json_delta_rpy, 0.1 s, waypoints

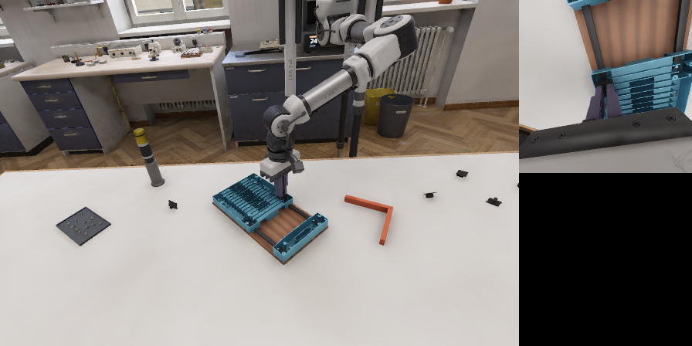R 738 -207 51, 0 -1 -100, 70 -71 1, 7. Base. Camera 1367 -194 573, -81 -9 -58, -5 100 -8

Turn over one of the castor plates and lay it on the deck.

{"arm": {"position": {"x": 0.2, "y": 0.2, "z": -0.4}, "rotation": {"roll": 0.3, "pitch": 0.2, "yaw": -0.5}, "grip": 0.14}}
